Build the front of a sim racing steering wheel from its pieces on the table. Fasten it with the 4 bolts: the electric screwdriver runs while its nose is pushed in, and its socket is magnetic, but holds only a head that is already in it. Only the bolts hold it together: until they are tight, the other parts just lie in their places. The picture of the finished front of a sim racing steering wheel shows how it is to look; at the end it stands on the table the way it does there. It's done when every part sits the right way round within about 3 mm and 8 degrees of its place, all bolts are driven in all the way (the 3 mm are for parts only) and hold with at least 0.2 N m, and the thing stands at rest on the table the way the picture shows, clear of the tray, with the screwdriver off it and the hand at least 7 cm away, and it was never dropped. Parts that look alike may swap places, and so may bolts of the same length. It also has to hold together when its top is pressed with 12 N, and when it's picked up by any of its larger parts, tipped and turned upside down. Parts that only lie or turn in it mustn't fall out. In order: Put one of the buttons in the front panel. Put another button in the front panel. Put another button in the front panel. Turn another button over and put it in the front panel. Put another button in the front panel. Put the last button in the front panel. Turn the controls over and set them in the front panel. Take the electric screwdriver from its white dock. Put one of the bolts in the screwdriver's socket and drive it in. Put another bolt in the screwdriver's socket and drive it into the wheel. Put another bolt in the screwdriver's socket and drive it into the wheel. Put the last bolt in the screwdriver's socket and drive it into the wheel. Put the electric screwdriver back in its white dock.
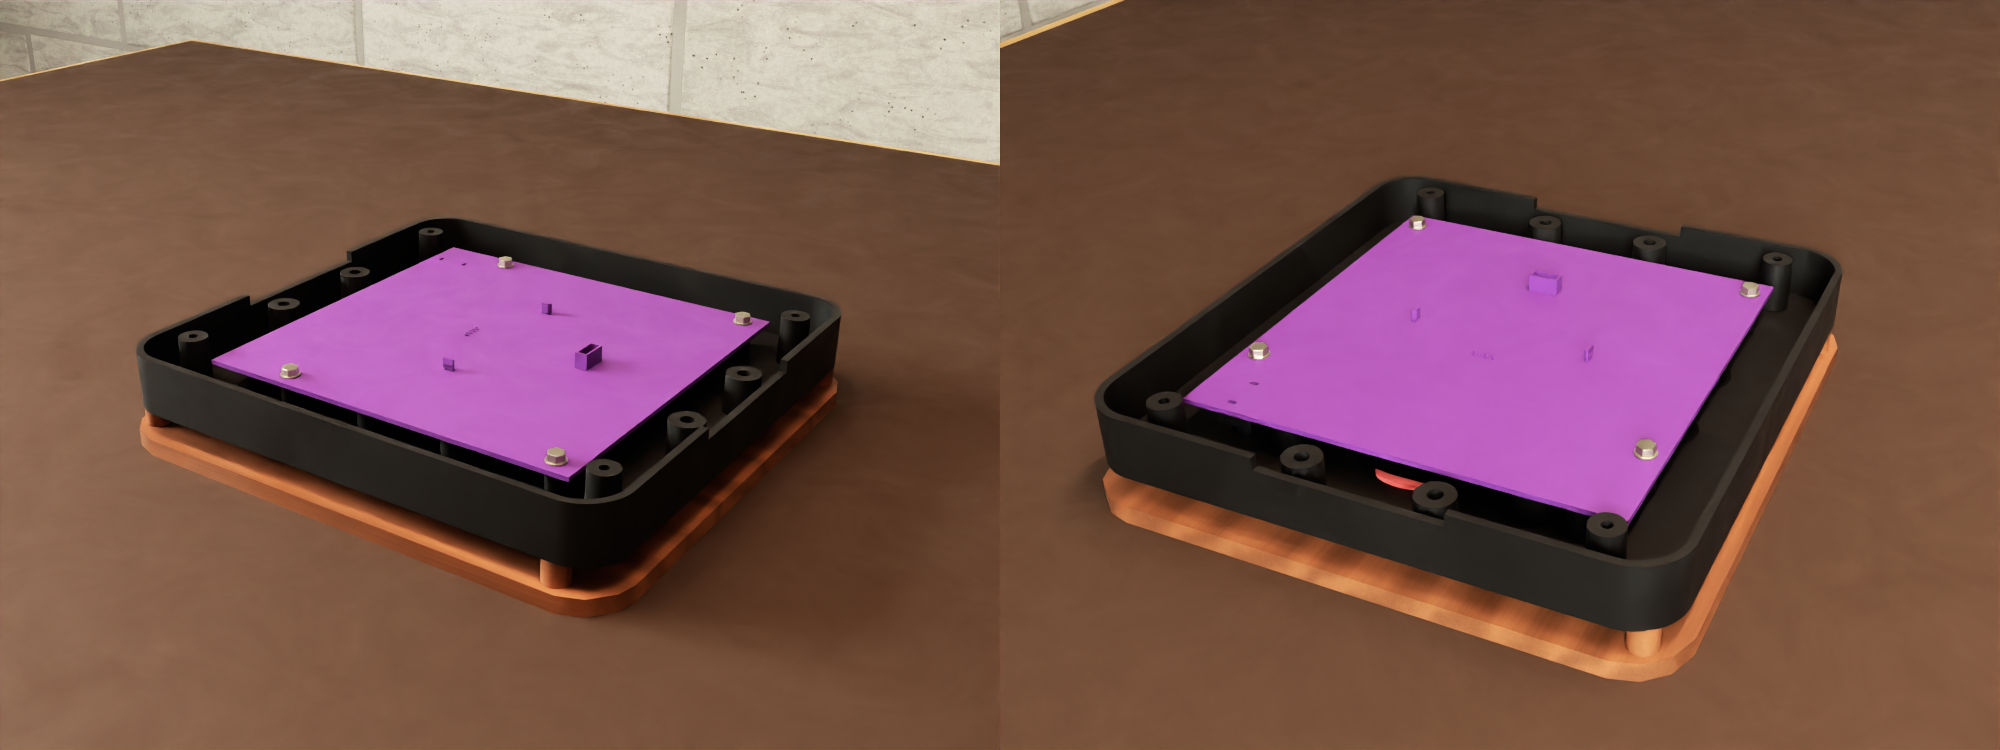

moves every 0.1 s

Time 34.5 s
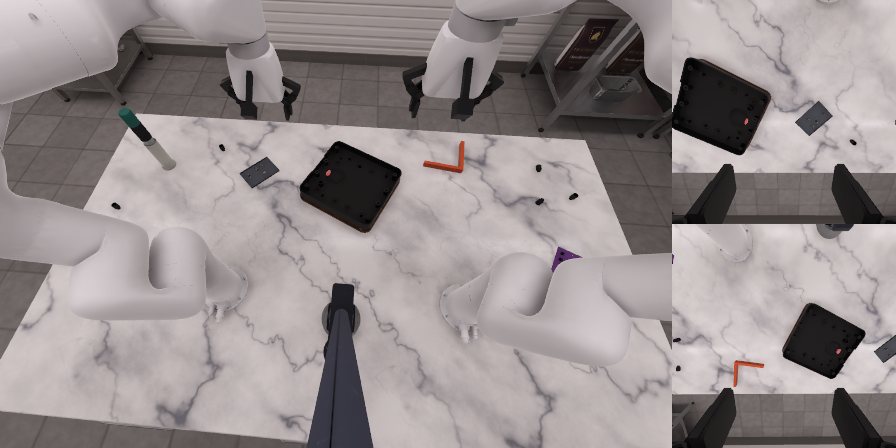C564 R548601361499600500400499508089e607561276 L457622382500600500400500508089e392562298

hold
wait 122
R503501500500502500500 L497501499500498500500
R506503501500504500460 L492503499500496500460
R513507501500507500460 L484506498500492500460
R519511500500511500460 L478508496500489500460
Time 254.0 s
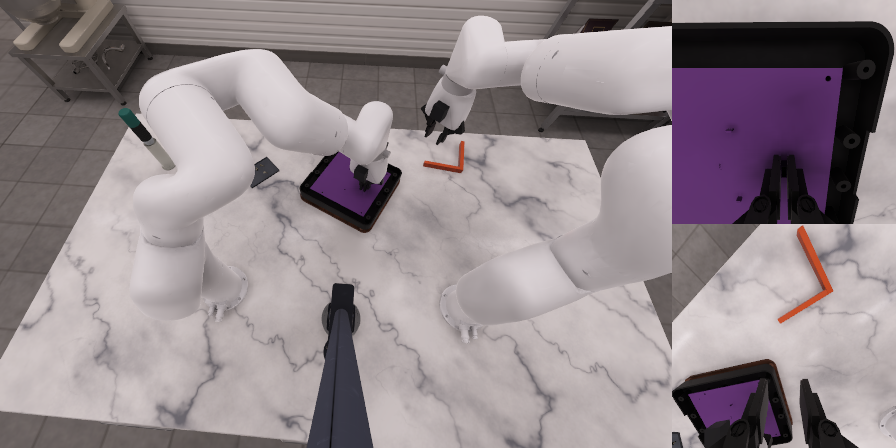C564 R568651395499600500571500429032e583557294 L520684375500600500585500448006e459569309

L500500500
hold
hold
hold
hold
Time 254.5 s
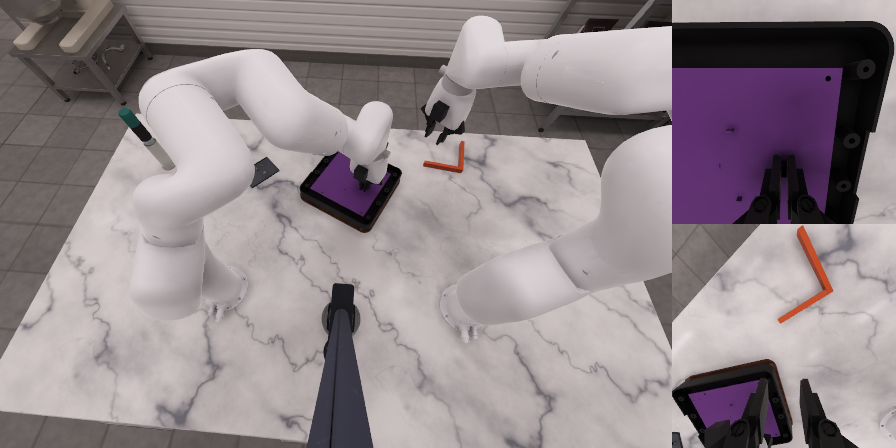C564 R568651395499600500571500429032e583557294 L520684375500600500585500448006e459569309

hold
hold
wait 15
L501499500
hold
L501500500500499500500
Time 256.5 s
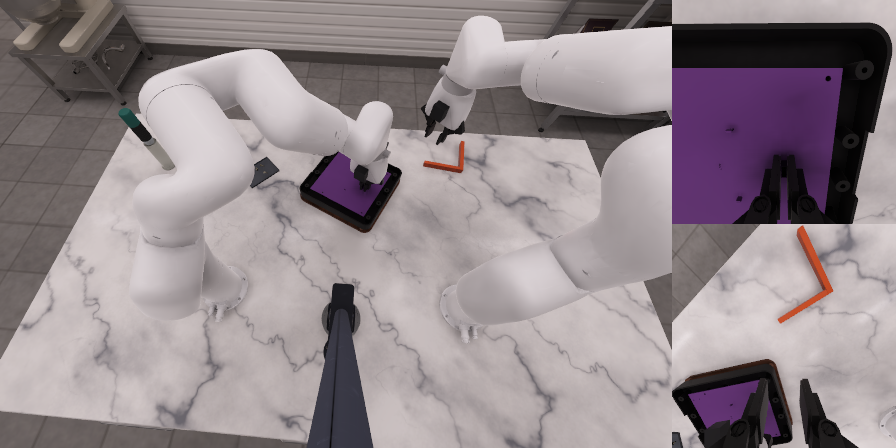C564 R568651395499600500571500429032e583557294 L520684375500600500585500448006e459569309

hold
L500502500
L500502500
L500503499
hold
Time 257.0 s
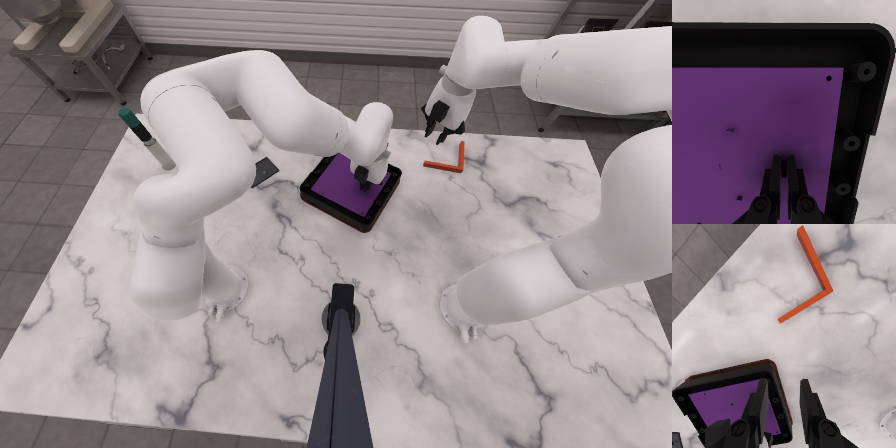C564 R568651395499600500571500429032e583557294 L521685375500600500586500449006e459569309

L500500500500500500500
hold
hold
hold
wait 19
L499500500500501500500
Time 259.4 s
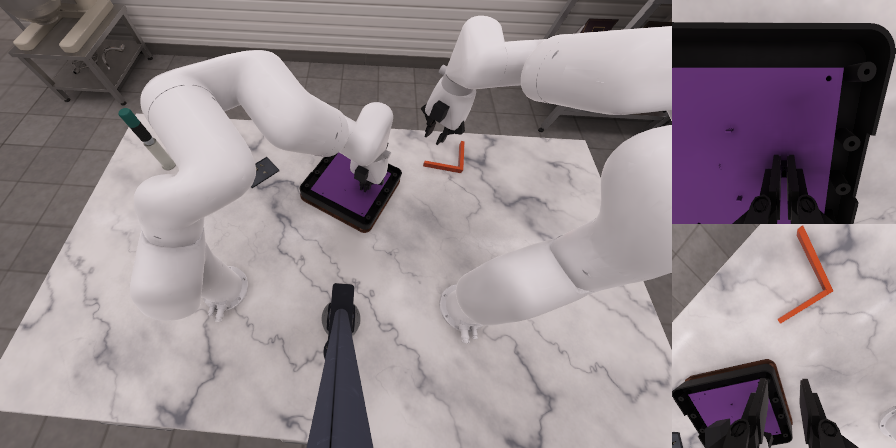C564 R568651395499600500571500429032e583557294 L521685375500600500586500449006e459569309

hold
hold
hold
hold
hold
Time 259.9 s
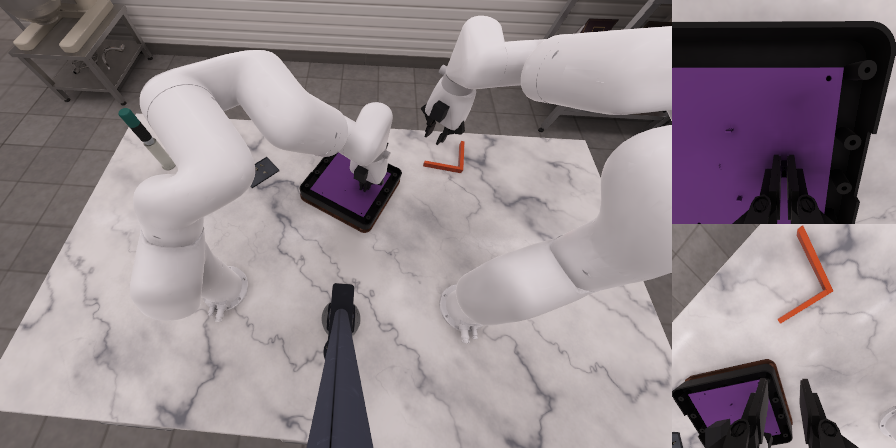C564 R568651395499600500571500429032e583557294 L520685375500600500585500448006e459569309

hold
hold
hold
hold
hold
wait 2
